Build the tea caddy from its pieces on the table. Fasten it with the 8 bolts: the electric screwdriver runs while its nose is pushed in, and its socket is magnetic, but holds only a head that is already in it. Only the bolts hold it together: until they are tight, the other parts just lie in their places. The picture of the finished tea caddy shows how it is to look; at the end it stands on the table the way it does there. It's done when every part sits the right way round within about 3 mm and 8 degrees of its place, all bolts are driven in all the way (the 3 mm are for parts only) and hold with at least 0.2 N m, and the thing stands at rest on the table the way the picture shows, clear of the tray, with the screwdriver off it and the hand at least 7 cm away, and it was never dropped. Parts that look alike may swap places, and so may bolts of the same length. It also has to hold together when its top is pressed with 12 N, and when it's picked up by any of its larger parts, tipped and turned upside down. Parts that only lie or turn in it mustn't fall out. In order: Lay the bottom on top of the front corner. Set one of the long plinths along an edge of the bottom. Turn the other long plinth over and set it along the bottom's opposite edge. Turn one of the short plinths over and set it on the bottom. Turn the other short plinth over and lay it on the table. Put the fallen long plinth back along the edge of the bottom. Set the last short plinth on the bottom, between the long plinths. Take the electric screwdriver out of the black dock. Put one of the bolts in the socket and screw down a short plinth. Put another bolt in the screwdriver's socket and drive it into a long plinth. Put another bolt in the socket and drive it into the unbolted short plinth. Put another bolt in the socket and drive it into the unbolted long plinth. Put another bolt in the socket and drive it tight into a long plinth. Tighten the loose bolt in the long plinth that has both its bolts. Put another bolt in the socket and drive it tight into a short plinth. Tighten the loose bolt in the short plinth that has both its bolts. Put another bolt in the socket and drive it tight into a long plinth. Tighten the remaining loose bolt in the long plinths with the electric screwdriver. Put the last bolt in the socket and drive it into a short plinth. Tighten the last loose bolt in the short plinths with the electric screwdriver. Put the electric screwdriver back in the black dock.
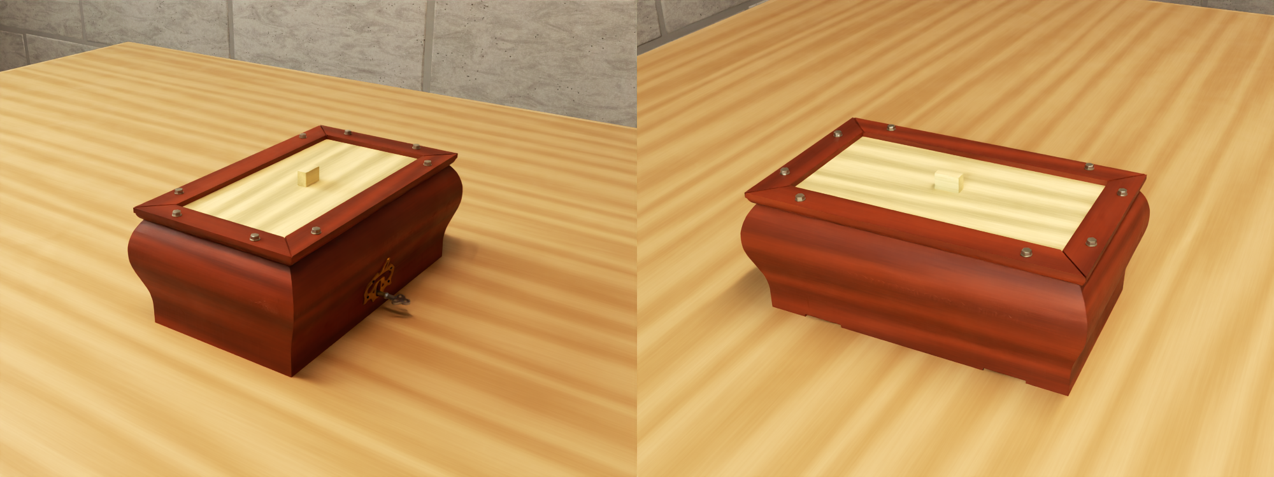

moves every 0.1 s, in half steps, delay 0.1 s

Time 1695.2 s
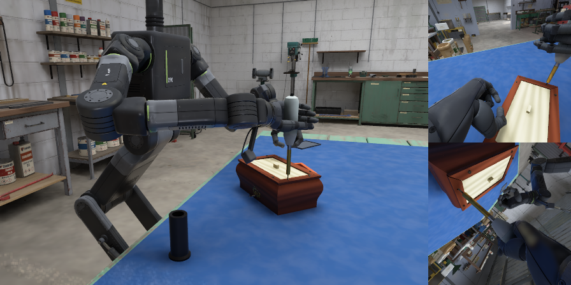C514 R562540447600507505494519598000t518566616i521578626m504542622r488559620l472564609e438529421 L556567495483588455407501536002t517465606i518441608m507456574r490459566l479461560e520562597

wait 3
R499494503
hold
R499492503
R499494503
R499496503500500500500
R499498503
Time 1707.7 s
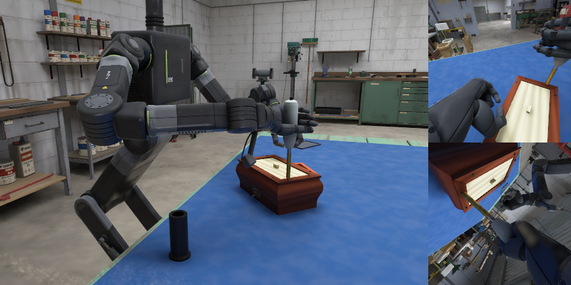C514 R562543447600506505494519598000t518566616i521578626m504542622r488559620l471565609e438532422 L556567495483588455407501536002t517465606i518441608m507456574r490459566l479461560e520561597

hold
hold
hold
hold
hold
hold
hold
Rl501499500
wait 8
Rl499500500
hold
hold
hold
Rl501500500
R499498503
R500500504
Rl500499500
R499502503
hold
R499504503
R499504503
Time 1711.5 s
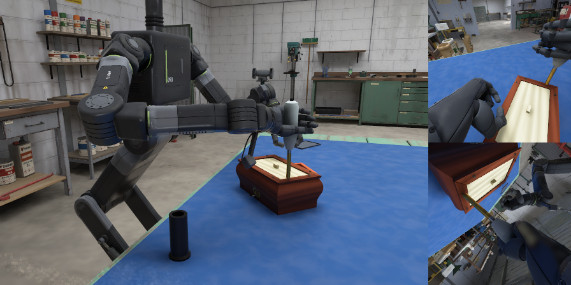C514 R562544447600507505494519598000t517566616i520578626m504542622r488559620l471565609e438532423 L556567495483588455407501536002t517465606i518441608m507456574r490459566l479461560e520561597

hold
hold
R499504503
hold
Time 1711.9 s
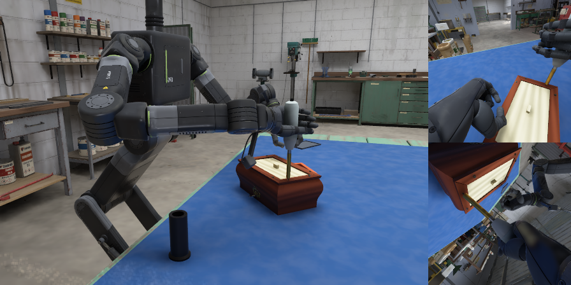C514 R562544447600507505494519598000t518566616i520578626m504542622r488559620l471565609e438532423 L556567495483588455407501536002t517465606i518441608m507456574r490459566l479461560e520561597

hold
R497506503
hold
R498506505
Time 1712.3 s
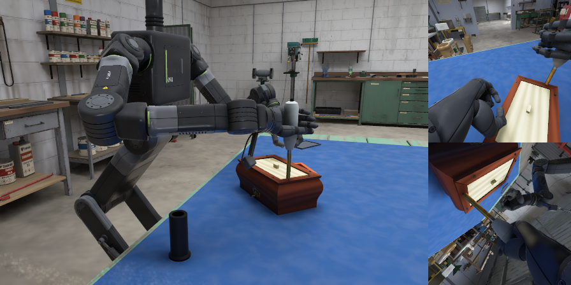C514 R562544447600507505494519598000t517566616i520578626m504542622r488559620l471565609e438532423 L556567495483588455407501536002t517465606i518441608m507456574r490459566l479461560e520561597

R500506504
hold
hold
hold
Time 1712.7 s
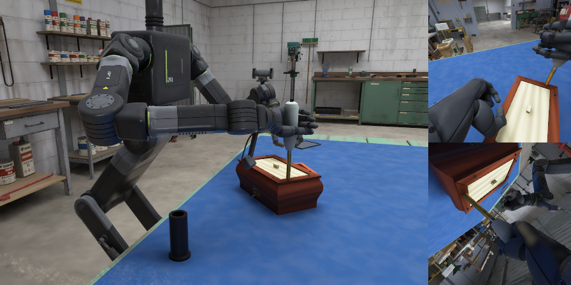C514 R562544447600507505494519598000t517566616i520578626m504542622r488559620l471565609e438533423 L556567495483588455407501536002t517465606i518441608m507456574r490459566l479461560e520561597

R499506503
hold
hold
hold
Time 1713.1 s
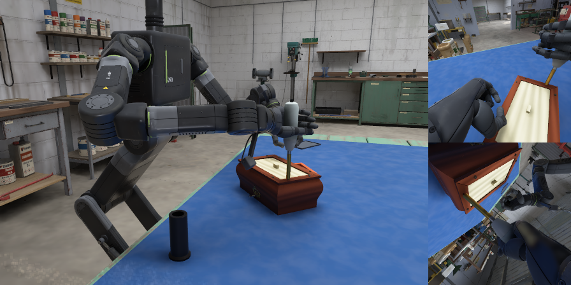C514 R562544447600507505494519598000t517566616i520578626m504542622r488559620l471565609e438533423 L556567495483588455407501536002t517465606i518441608m507456574r490459566l479461560e520561597

R498506505
hold
R499506503
R499506503
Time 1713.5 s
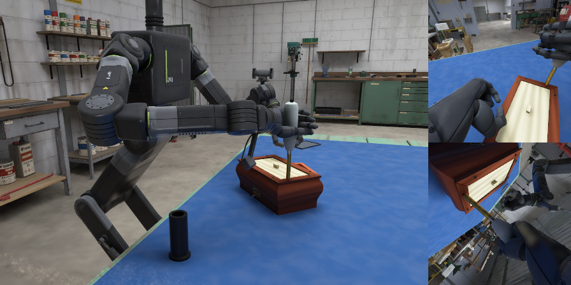C514 R562544447600507505494519598000t517566616i520578626m504542622r488559620l471565609e438533423 L556567495483588455407501536002t517465606i518441608m507456574r490459566l479461560e520561597

hold
hold
hold
R497506503
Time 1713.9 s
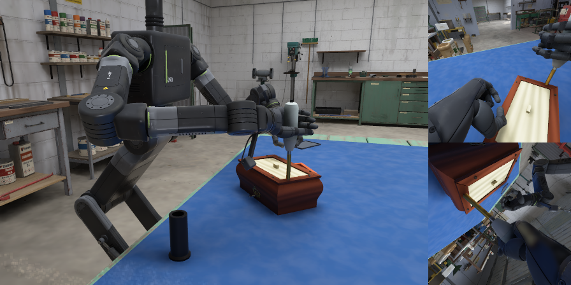C514 R562544447600507505494519598000t517566616i520578626m504542622r488559620l471565609e438533423 L556567495483588455407501536002t517465606i518441608m507456574r490459566l479461560e520561597

R497508503
hold
hold
hold
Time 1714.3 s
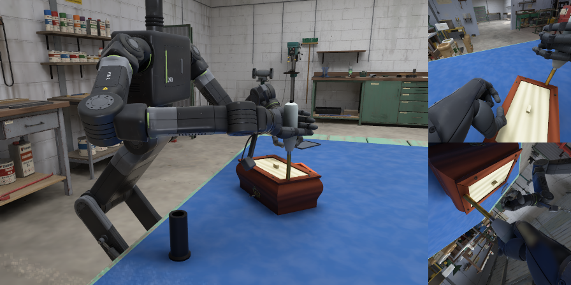C514 R562545447600507505494519598000t517566616i520578626m504542622r488559620l471565609e438533423 L556567495483588455407501536002t517465606i518441608m507456574r490459566l479461560e520561597

R500506504
hold
hold
hold
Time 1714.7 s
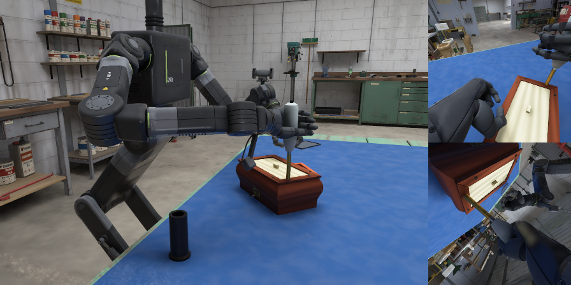C514 R562545447600507505494519598000t517566616i520578626m504542622r488559620l471565609e438533423 L556567495483588455407501536002t517465606i518441608m507456574r490459566l479461560e520561597

hold
hold
hold
hold
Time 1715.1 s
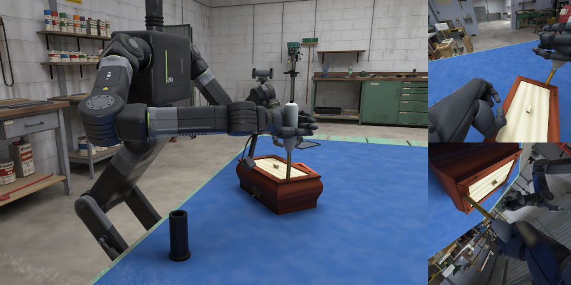C514 R562545447600507505494519598000t517566616i520578626m504542622r488559620l471565609e438533423 L556567495483588455407501536002t517465606i518441608m507456574r490459566l479461560e520561597

hold
hold
hold
hold
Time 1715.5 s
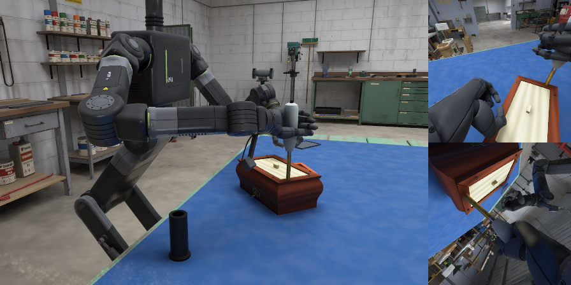C514 R562545447600507505494519598000t517566616i520578626m504542622r488559620l471565609e438533423 L556567495483588455407501536002t517465606i518441608m507456574r490459566l479461560e520561597

hold
hold
hold
hold
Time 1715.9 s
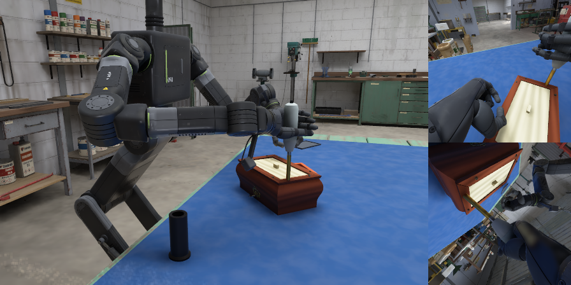C514 R562545447600507505494519598000t517566616i520578626m504542622r488559620l471565609e438533423 L556567495483588455407501536002t517465606i518441608m507456574r490459566l479461560e520561597

hold
hold
hold
hold
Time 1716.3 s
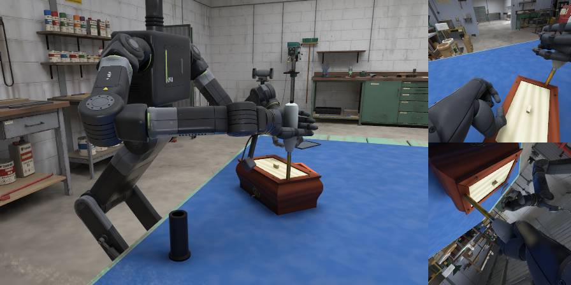C514 R562545447600507505494519598000t517566616i520578626m504542622r488559620l471565609e438533423 L556567495483588455407501536002t517465606i518441608m507456574r490459566l479461560e520561597

hold
hold
Rm501494498
hold
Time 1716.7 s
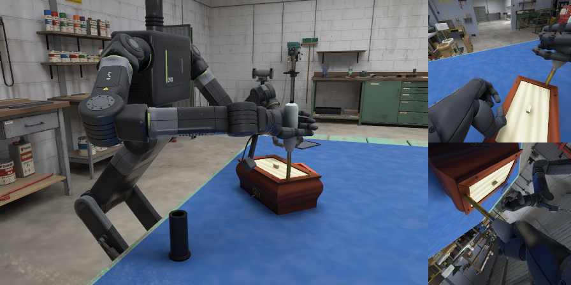C514 R562545447600507505494519598000t517566616i520578626m504543623r488559620l471565609e438533423 L556567495483588455407501536002t517465606i518441608m507456574r490459566l479461560e520561597

Rm501494497
hold
hold
hold
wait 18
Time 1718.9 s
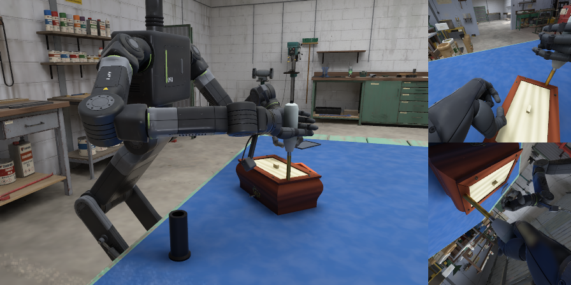C514 R562545447600507505494519598000t518566616i520578626m504543622r488559620l472565609e438533423 L556567495483588455407501536002t517465606i518441608m507456574r490459566l479461560e520561597

hold
hold
Rm501493496
hold
hold
Rl501500500
Rt502520486
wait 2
Rm501492496l500499500
Rt501518488
Rm501493496
R498500505m501494497
R498496505
R498492505m501494497
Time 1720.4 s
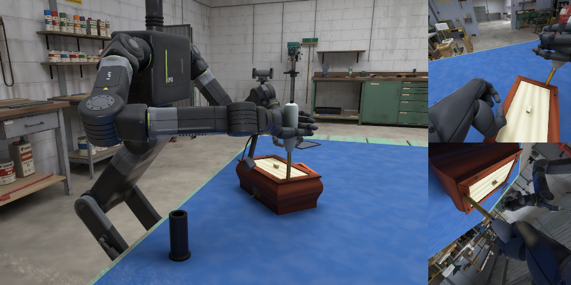C514 R562545447600507505494519598000t517567615i520578626m504542622r488559620l471564609e438533423 L556567495483588455407501536002t517465606i518441608m507456574r490459566l479461560e520561597

R498488505m502493496
R498482505
R498474505m501493497
R498472505
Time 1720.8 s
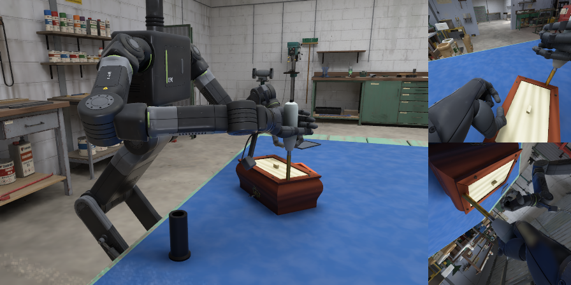C514 R562543448600506505494519598000t517567615i520578626m504542622r488559620l472564609e438532422 L556567495483588455407500536002t517465606i518441608m507456574r490459566l479461560e520561597

R497478503t502519487m501494497
R499482503i501495500l500501500
R500486500
Rm501493496
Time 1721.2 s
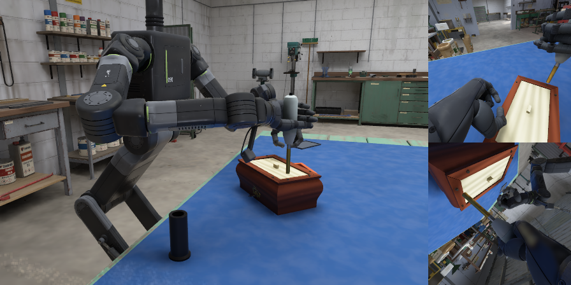C514 R562539448600506505494519598000t518567615i521578626m504543622r488559620l471565609e438530422 L556567495483588455407501536002t517465606i518441608m507456574r490459566l479461560e520561597

Rl500499500
hold
Rm501493496
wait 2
Rm501494497
Ri500495500l501500500
hold
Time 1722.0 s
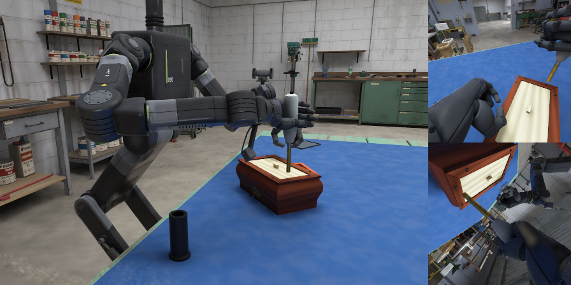C514 R562539448600506505494519598000t518567615i521578626m504542622r488559620l471565609e438530422 L556567495483588455407501536002t517465606i518441608m507456574r490459566l479461560e520561597

Rm501492496l501499500
hold
Rm501493497
Rm501494497
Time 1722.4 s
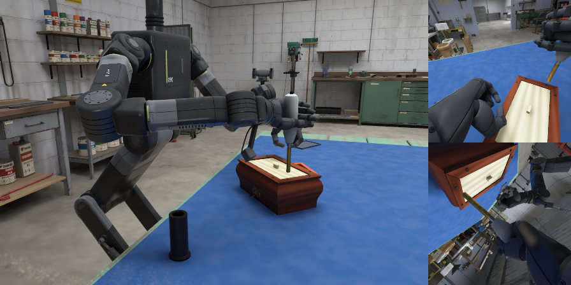C514 R562539448600506505494519598000t518567615i521578626m505542622r488559620l472565609e438530422 L556567495483588455407501536002t517465606i518441608m507456574r490459566l479461560e520561597

hold
Rm501493496
Rt502518488m502492495
hold
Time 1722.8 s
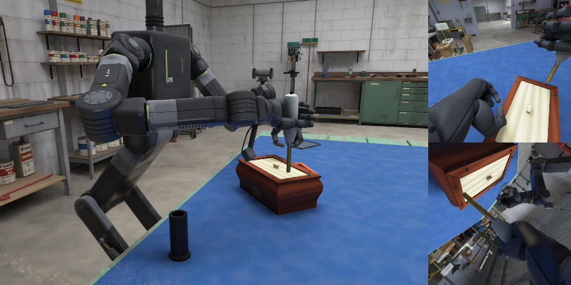C514 R562539448600506505494519598000t518567615i521578626m504542622r488559620l472565609e438530422 L556567495483588455407501536002t517465606i518441608m507456574r490459566l479461560e520561597

Rm501493497
hold
Rm501494497
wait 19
Rt501519487
hold
hold
hold
hold
hold
hold
hold
hold
hold
Rl499500500
hold
hold
Rm501494497
Rl501500500
hold
R500494504m501493497 L501498502
R504494505 L507496502
R514492508m501494497 L518496497
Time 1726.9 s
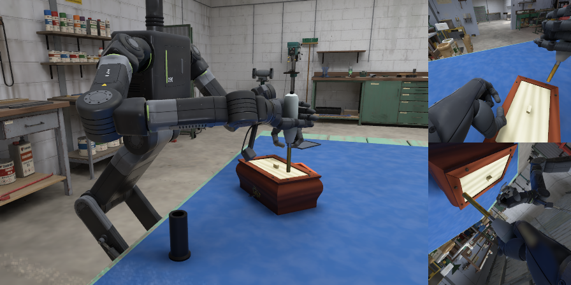C514 R563539448600506505494519598000t518567615i521578626m504543623r488559620l471565609e438530422 L556567495483588455407500536002t517465606i518441608m507456574r490459566l479461560e520561597

R527492513499502503500 L532500494
R541492518 L546508491499500498500
R552494525m501493496 L558524490
R553498527501500502500 L561538487
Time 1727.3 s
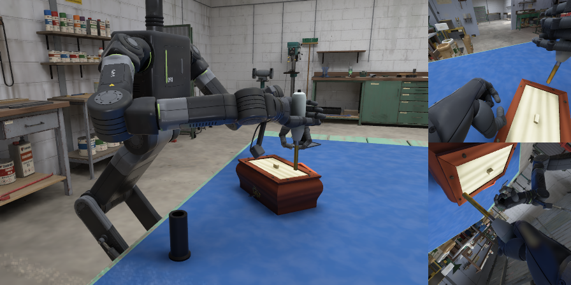C514 R571538451600507504495519598000t518567615i521578626m504542622r488559620l472565609e446531423 L565569493484588455407501536002t517465606i518441608m507456574r490459566l479461560e523559594

R542502525 L550544490
R528504517m501494497l501499500 L535540491
R512506510 L520530497
R504504505 L511518500
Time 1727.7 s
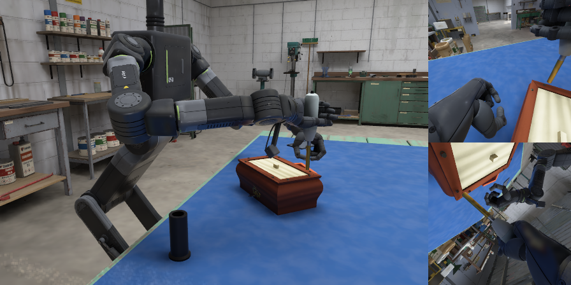C514 R578540454600507504495519598000t518567615i521578626m504542622r488559620l472565609e453532426 L574578490483588455407501536002t517465606i518441608m507456574r490459566l479461560e523558591

R499502503m501492496 L505508502
hold
Rm501493497 L499498503
Rm501494497
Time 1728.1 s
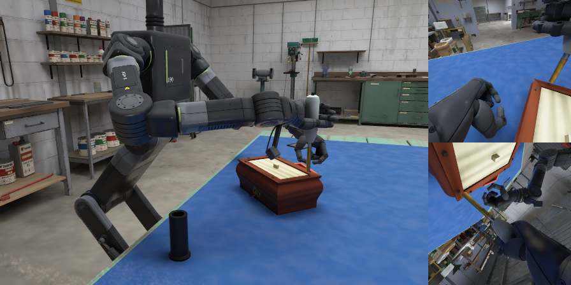C514 R578541454600507504495519598000t518567615i521578626m505543623r488559620l472565609e453533426 L575579490484588455407501536002t517465606i518441608m507456574r490459566l479461560e523558591

hold
Rt502518488m501493496l499500500
Rm502491495 L499498503498500501500
hold
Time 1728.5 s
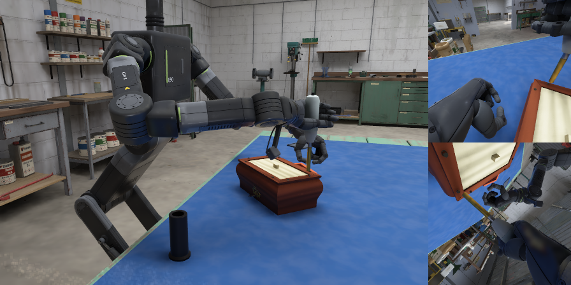C514 R578541454600507504495519598000t518567615i521578626m504542622r488559620l471565609e453533426 L574579490484588454407501536002t517465606i518441608m507456574r490459566l479461560e523558591

Rm501493496
hold
Rm501494497l501500500
hold
hold
Rm501493496l500499500
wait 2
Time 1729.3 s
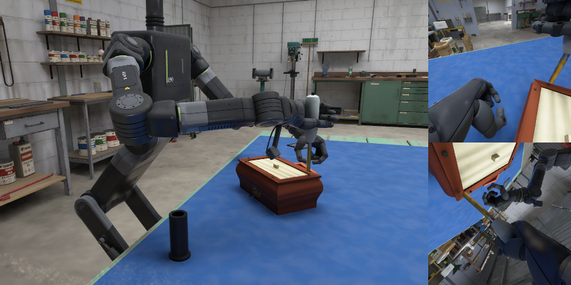C514 R578541454600507504495519598000t518567615i521578626m505542622r488559620l472565609e453533426 L574579490483587454407501536002t517465606i518441608m507456574r490459566l479461560e523558591

Rm501494497
Rl501500500
hold
Rm501492496
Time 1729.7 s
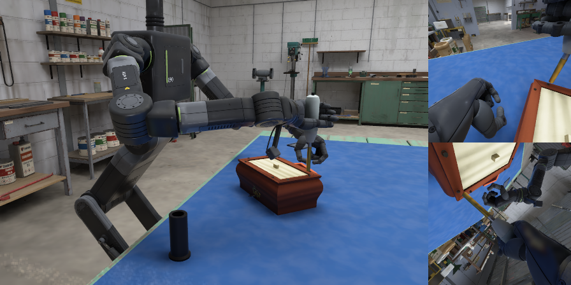C514 R578541454600507504495519598000t518567615i521578626m504542622r488559620l472565609e453533426 L574579490483587454407501536002t517465606i518441608m507456574r490459566l479461560e523558591

hold
Rm501493496l500499500
Rt501519487m501494497
hold
